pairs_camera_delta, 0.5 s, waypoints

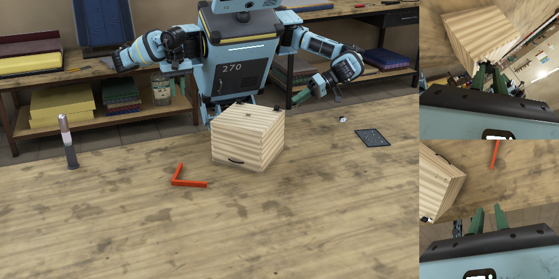R -120 -179 1576, 4 88 47, -95 18 -25, 24. L 332 -151 1604, -84 54 9, -30 -33 -89, 19. Base. Camera 1622, -5 -88 -47

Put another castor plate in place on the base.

R: position x=+0 y=+0 z=+0 | L: position x=-59 y=+20 z=-39 rotation rx=+30.0 ry=-22.8 rz=+3.3 grip=-19 | base forward=+0 left=+0 turn_left=+0.0
